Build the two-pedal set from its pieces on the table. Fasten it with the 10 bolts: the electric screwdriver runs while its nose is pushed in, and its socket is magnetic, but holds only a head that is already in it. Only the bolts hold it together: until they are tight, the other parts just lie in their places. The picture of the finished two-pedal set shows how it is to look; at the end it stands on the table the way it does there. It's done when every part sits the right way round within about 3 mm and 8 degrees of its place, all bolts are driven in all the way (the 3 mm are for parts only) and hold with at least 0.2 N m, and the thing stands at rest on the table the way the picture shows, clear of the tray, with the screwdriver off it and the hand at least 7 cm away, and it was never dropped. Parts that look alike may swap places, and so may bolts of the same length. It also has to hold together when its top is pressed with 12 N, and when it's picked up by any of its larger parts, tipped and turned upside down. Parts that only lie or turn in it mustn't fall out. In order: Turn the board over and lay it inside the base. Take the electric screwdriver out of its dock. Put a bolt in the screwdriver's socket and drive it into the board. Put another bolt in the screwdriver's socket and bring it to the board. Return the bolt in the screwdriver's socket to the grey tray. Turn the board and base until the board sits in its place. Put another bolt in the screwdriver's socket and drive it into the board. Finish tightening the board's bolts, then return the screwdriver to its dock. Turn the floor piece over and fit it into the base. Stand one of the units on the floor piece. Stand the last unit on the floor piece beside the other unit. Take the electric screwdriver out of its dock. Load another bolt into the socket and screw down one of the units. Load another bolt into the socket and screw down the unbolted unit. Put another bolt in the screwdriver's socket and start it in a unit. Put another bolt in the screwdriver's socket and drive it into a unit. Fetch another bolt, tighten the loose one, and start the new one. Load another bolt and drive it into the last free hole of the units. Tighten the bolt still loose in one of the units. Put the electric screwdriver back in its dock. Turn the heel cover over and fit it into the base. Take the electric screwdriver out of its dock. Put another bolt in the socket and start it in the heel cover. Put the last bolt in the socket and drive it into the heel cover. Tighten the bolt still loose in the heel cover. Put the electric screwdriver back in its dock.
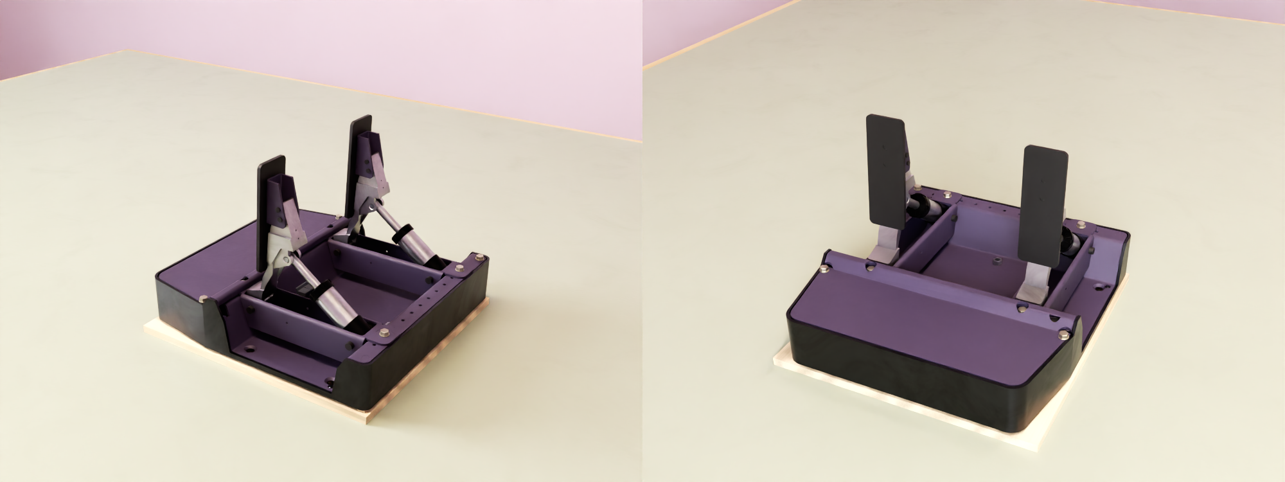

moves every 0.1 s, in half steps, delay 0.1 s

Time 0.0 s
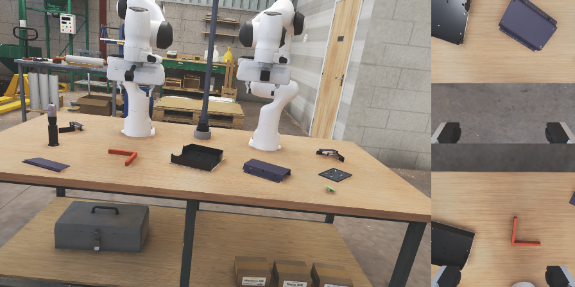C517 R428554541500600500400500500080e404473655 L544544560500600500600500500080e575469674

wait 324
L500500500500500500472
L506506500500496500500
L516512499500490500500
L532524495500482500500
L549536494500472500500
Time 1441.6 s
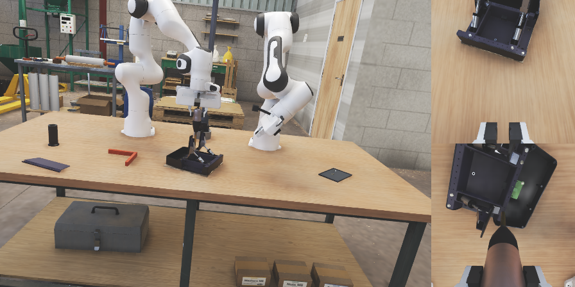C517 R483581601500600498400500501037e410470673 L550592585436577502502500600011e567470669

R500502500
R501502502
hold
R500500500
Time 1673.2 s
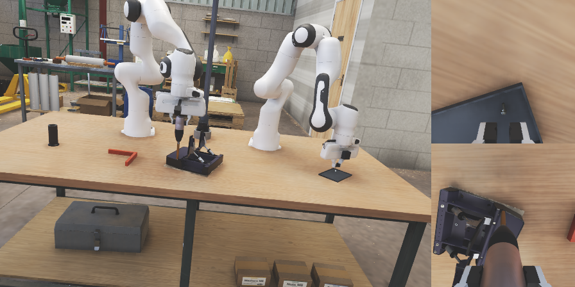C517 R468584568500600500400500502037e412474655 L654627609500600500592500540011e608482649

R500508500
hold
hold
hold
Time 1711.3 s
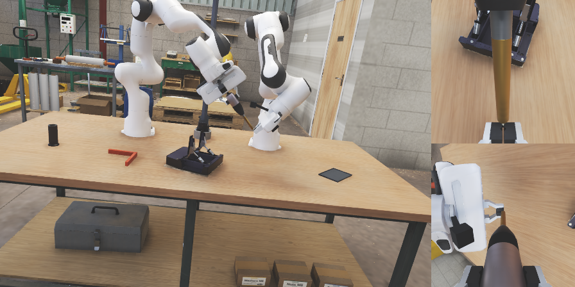C517 R520557585566576499425566502037e416473664 L547588585436577501502500600002e555472673

hold
R505504502
R507506502
R506506500
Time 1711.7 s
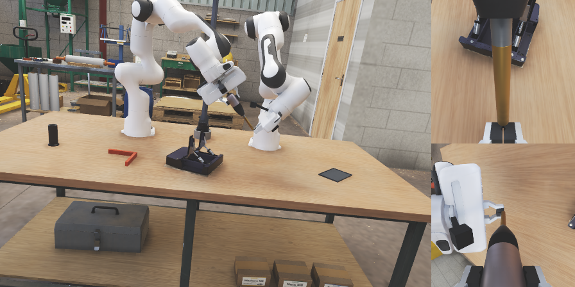C517 R521557585566575498425566502037e417473664 L547588585436577501502500600002e555472673

hold
R503502501 L496496499
R501500502
R501498502
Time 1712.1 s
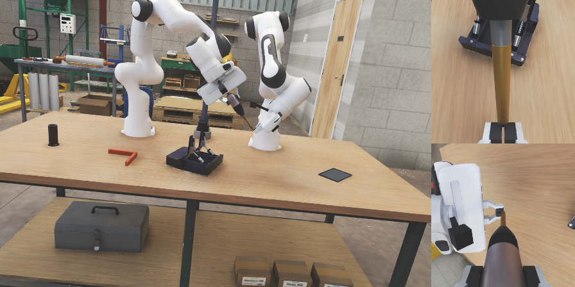C517 R521558585565576499424565502037e417473664 L547588585436577501502500600003e555472673

R501498502
hold
R501500502
hold
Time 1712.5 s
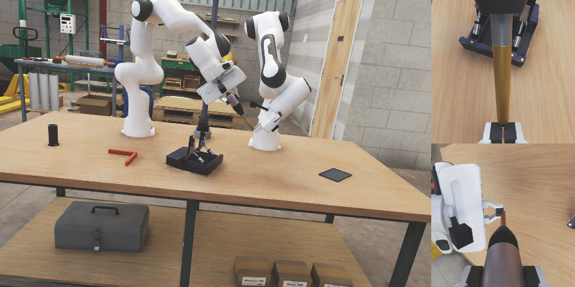C517 R520557585566576498425566502037e416473664 L547588585436577501502500600002e555472673

hold
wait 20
L497500499500500500514
L497500499500500500509
hold
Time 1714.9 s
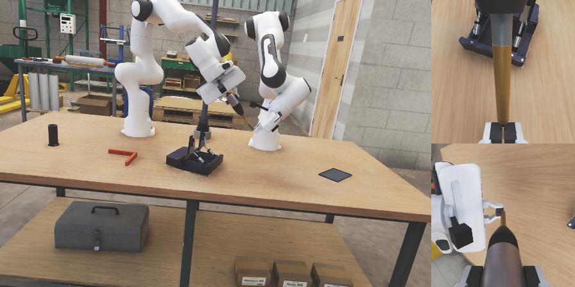C517 R520557585566576498425566502037e416473664 L547588585436577501502500600005e555472673

hold
hold
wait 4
L503502501
R497496499 L504506501
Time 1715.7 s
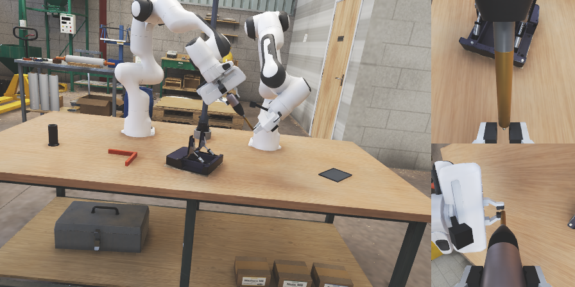C517 R520557585566575498425566502037e417473664 L546588584436577501502500600011e555472673

R496492499 L510512499
R491486499 L516514497499500498500
R486482503 L525512493500500489500
R477480506499500503500 L535510486500500477500
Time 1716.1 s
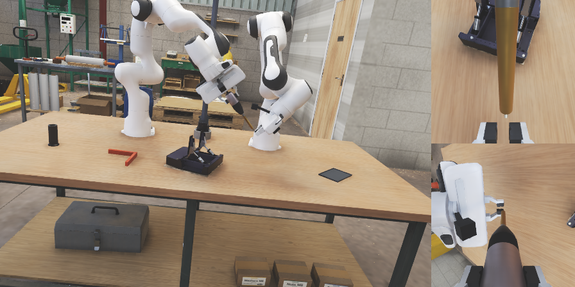C517 R519556585566575498425566502037e416472665 L549590584436577501502500600011e559472671

R468482517500500511500 L547506477498500465500e469508502
R459488527500500519500 L555500470497500455500
R448504539500500525500 L562496466498500446500
R441522548500498532500 L564492465499500443500e429526503
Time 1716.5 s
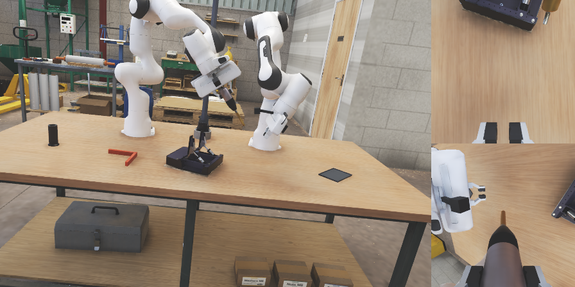C517 R511553589558582498418558502037e412470672 L560591579461592501502500600011e554473670

R437536551502498537500 L559492469499500448500
R437544550501500540500 L548494475498500456500
R438552547501500540500 L534496482498500469500
R440554546500498538500 L521498486497500480500
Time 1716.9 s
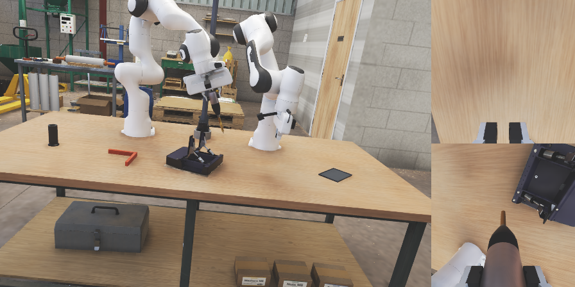C517 R498561600534594498406534502037e408469681 L571590573494600501502500600011e541479670

R444556541502498535500 L511500494499500490500
R453552535501500534500
R464550530502500529500
R474542524501500521500
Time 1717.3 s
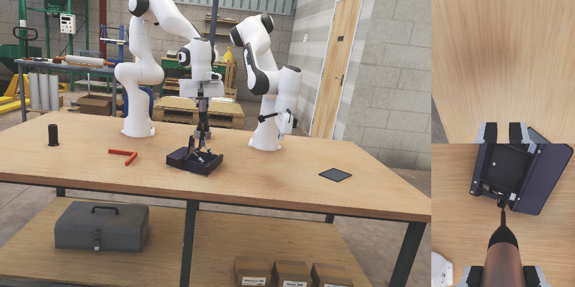C517 R487573608509600499400509502037e408469684 L573590572500600500502500600011e537481669

R482530515500500513500
R490516508500500506500
hold
R500500500
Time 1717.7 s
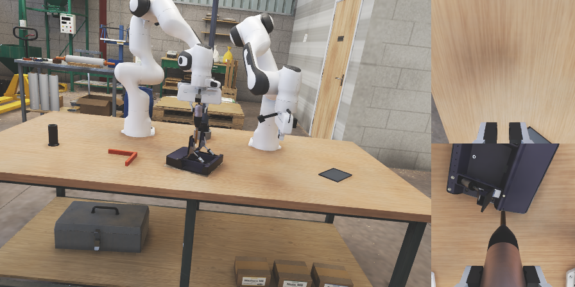C517 R484578610500600499400500502037e409469683 L573590572500600500502500600011e537481669

hold
hold
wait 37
R500502500
R500506500
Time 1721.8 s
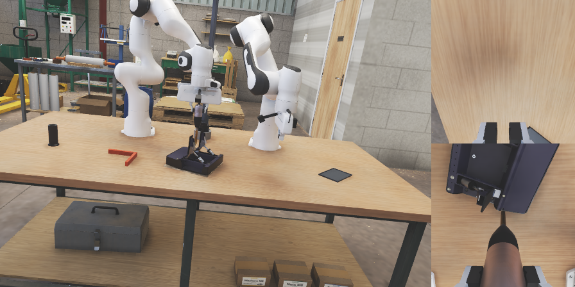C517 R484579610500600499400500502037e409469683 L573590572500600500502500600011e537481669

R500512500
R500514500
R500512500
R499506498
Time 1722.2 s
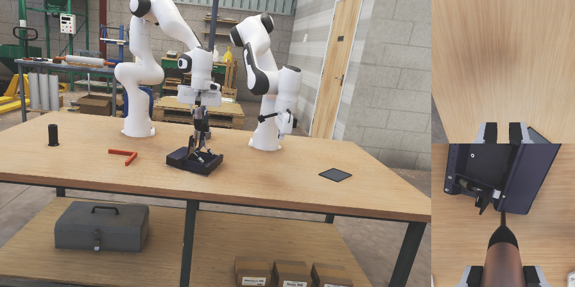C517 R484581610500600499400500502037e410469681 L573590572500600500502500600011e537481669

R499504498
R500504500
hold
R499502503
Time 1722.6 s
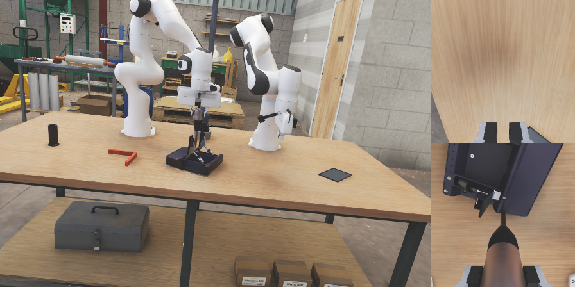C517 R484583610500600499400500502037e410469680 L573590572500600500502500600011e537481669

hold
R500504500
hold
hold
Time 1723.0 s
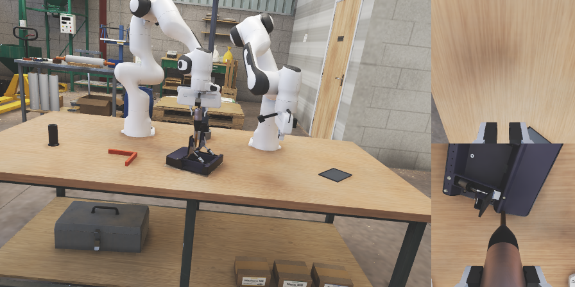C517 R484583610500600499400500502037e410469680 L573590572500600500502500600011e537481669

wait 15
R500502500
hold
R500500500
R499500503
hold
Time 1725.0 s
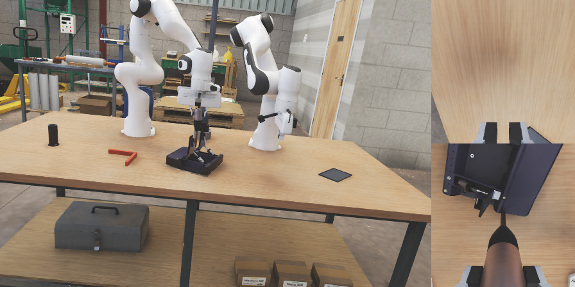C517 R484583610500600499400500502037e410469680 L573590572500600500502500600011e537481669

R499502503
R499502503
R497500503
hold
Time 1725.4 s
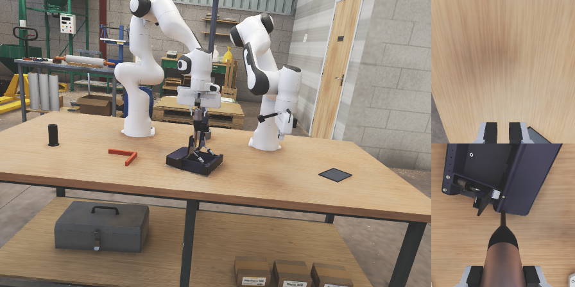C517 R483583611500600499400500502037e410469680 L573590572500600500502500600011e537481669

R502496499
R503498497
R503500497
hold
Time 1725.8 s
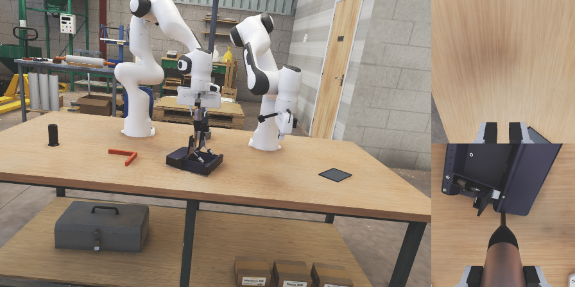C517 R484583610500600499400500502037e410469680 L573590572500600500502500600011e537481669

R499500498
hold
R500500500
hold
hold
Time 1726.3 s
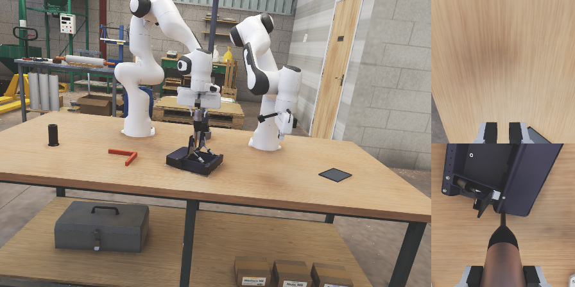C517 R484583610500600499400500502037e410469680 L573590572500600500502500600011e537481669

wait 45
R500500500
R500502500
hold
hold
R500500500
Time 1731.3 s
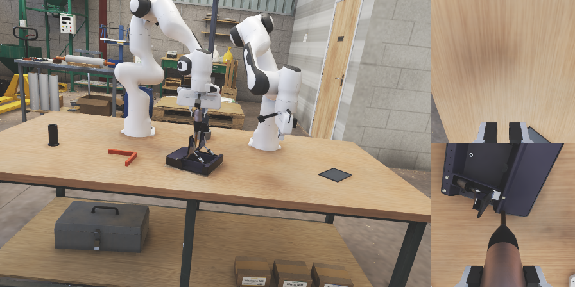C517 R484584610500600499400500502037e411470679 L573590572500600500502500600011e537481669

hold
hold
hold
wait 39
R500500500
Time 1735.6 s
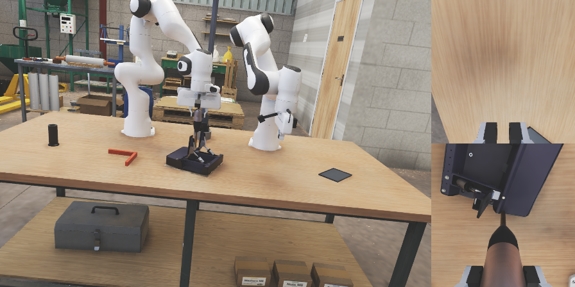C517 R484584610500600499400500502037e411470679 L573590572500600500502500600011e537481669

hold
R499500498
R499500496
hold
hold
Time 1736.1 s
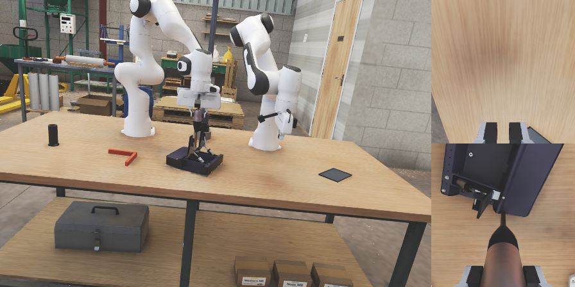C517 R483584610500600500400500502037e411470679 L573590572500600500502500600011e537481669

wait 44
R500502500
R501502502
R501504502
R501506502
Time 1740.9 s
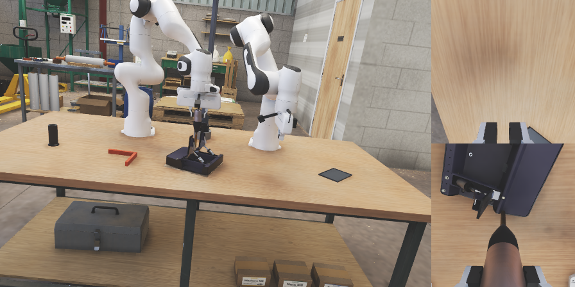C517 R483584610500600500400500502037e411470679 L573590572500600500502500600011e537481669

R500508500
R500508500
R500508500
hold
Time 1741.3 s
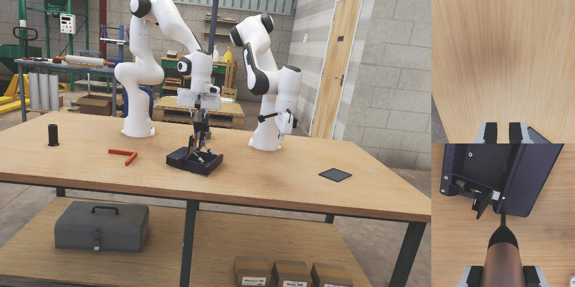C517 R484584610500600499400500502037e411470678 L573590572500600500502500600011e537481669

R500508500
hold
hold
hold
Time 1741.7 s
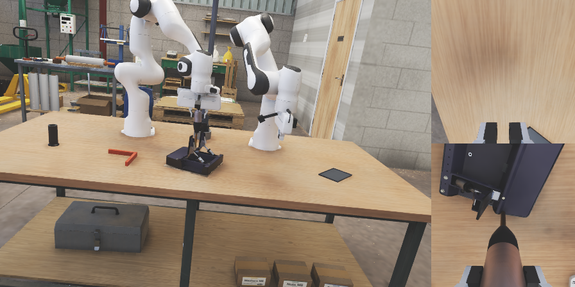C517 R484585610500600500400500502037e411470678 L573590572500600500502500600011e537481669

hold
hold
hold
hold
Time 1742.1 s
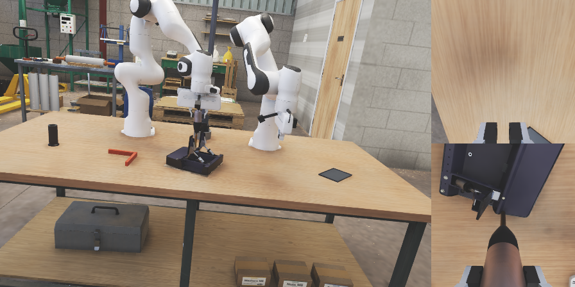C517 R484585610500600500400500502037e411470678 L573590572500600500502500600011e537481669

hold
hold
hold
hold
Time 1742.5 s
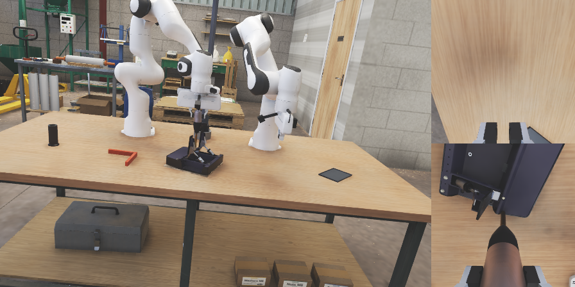C517 R484585610500600500400500502037e411470678 L573590572500600500502500600011e537481669

hold
hold
hold
hold
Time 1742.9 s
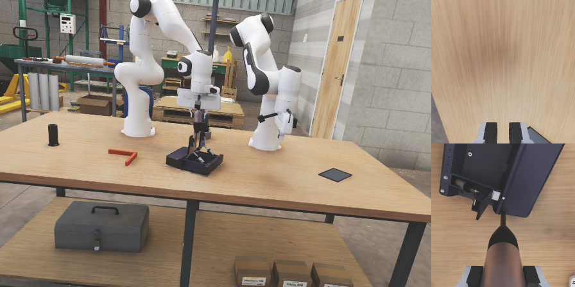C517 R484585610500600500400500502037e411470678 L573590572500600500502500600011e537481669

hold
hold
hold
hold
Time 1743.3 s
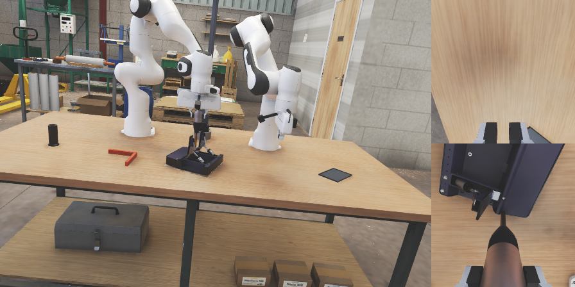C517 R484585610500600500400500502037e411470678 L573590572500600500502500600011e537481669

hold
hold
hold
hold
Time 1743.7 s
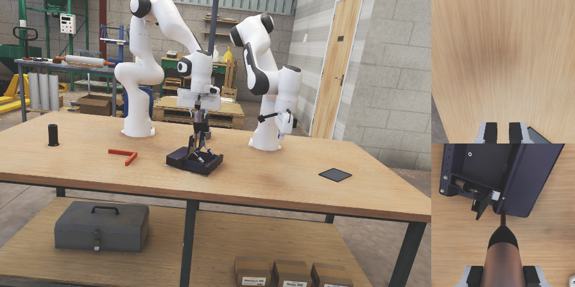C517 R484585610500600499400500502037e411470678 L573590572500600500502500600011e537481669

R498506501
R498508501
R498508501
R500508500
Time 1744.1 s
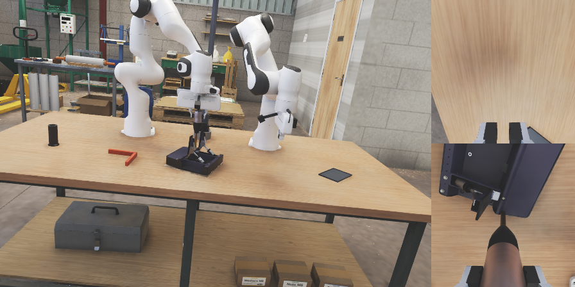C517 R483585610500600499400500502037e411470678 L573590572500600500502500600011e537481669

hold
hold
hold
hold
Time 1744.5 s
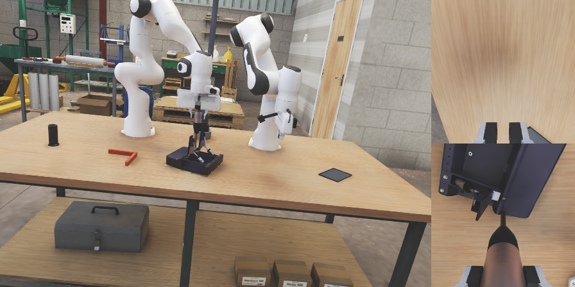C517 R483586610500600499400500501037e411470678 L573590572500600500502500600011e537481669

R500508500
hold
R500506500
hold
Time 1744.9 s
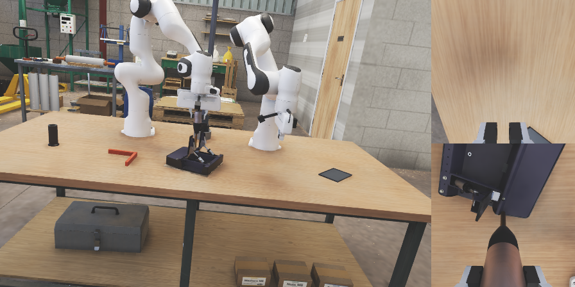C517 R484586610500600500400500502037e411470677 L573590572500600500502500600011e537481669

hold
hold
hold
hold
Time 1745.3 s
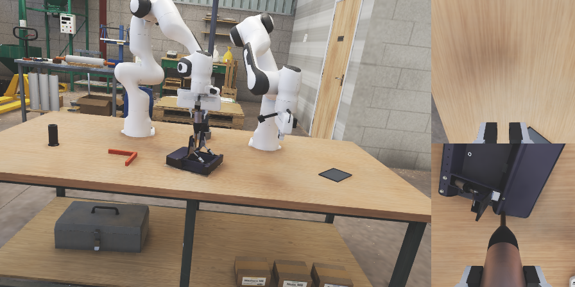C517 R484586610500600500400500502037e411470677 L573590572500600500502500600011e537481669

hold
hold
hold
hold
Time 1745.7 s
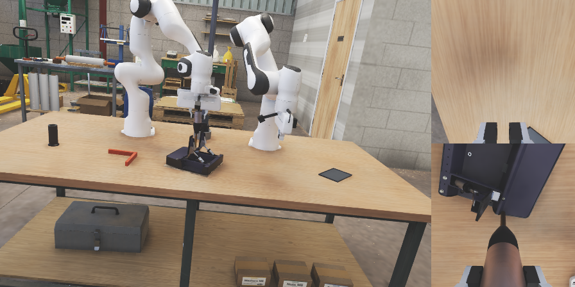C517 R484586610500600500400500502037e411470677 L573590572500600500502500600011e537481669

hold
R500504500
R501500502
R501498502
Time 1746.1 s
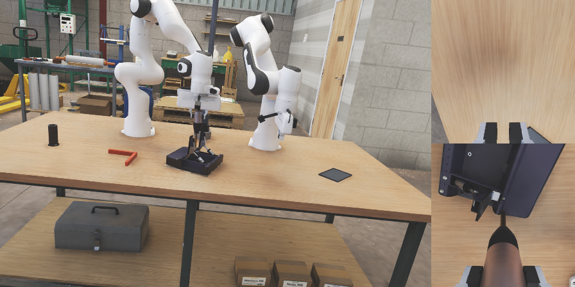C517 R484585610500600500400500502037e411470678 L573590572500600500502500600011e537481669

R501498502
R498498501
hold
R500498500
